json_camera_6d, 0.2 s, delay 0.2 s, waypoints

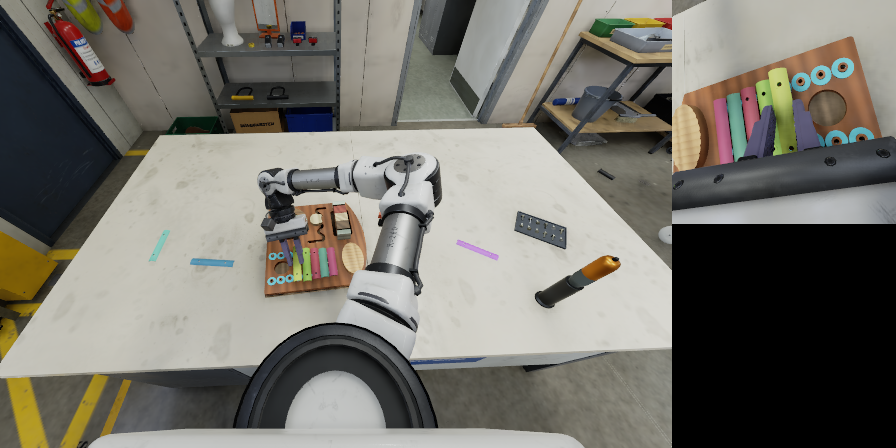R -114 102 700, 21 95 25, -98 20 6, 21. Base. Head 0 52. Camera 665, 0 -62 -79
{"arm": {"position": [-0.114, 0.102, 0.700], "rotation": [-0.009, 0.257, -0.966, -0.977, 0.202, 0.062], "gripper": 0.021}, "base": [0.000, 0.000, 0.000], "head": [-0.001, 0.907]}

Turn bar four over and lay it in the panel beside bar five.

{"arm": {"position": [-0.113, 0.108, 0.707], "rotation": [-0.009, 0.261, -0.965, -0.977, 0.202, 0.064], "gripper": 0.016}, "base": [0.000, 0.000, 0.000], "head": [-0.017, 0.907]}
